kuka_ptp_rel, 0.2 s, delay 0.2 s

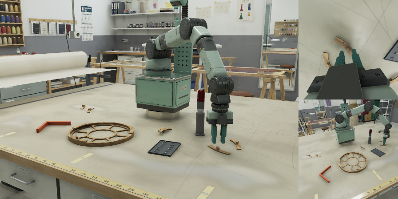R joints -57 67 -4 71 5 42 17, 343 455 45, 0 -1 -100, 57 -82 1, 26. Camera 1460 827 465, -83 -52 -22, -53 85 0

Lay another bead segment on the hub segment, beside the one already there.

PTP_REL {A1 -0.01, A2 0.00, A3 0.00, A4 0.06, A5 0.00, A6 -0.07, A7 0.01}
